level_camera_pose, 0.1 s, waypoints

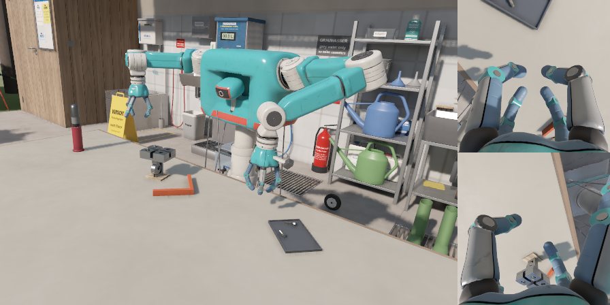R -361 291 1346, 1 100 0, 96 -1 -29, 46, tips 0 -30 123, 96 0 109, 0 30 123, -96 0 109. L 115 382 859, -4 100 2, -13 2 -99, 31, tips 0 23 123, 22 0 123, 0 -22 123, -22 0 123. Base. Camera 470, 2 31 95, 100 -6 0
R410573586501600500596499471046t500500500i500500500m500500500r500500500 L529596465496600502487502401031t500500500i500500500m500500500r500500500 B500500500

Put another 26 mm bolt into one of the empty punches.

R410572586501600500595499469045i499500501 L534597460497600501501501400032t500501501 B500500499
